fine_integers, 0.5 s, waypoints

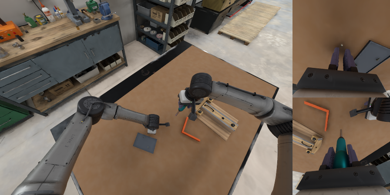R 459 -205 289, 3 1 -100, -1 100 1, 34. L 389 -40 27, 0 0 -100, -99 13 0, 15. Base. Head 0 60. Camera 227 0 763, 50 0 -87, 0 -100 0
45862,-20454,28905,-101,31150,100,3401,38912,-3974,2726,20755,-23560,-2,1548,0,0,0,13,10458

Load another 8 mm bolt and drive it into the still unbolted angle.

45864,-20463,28980,-99,31166,126,0,39089,-3853,2723,22210,-22187,-18,1548,-1,-3,-2,22,10455
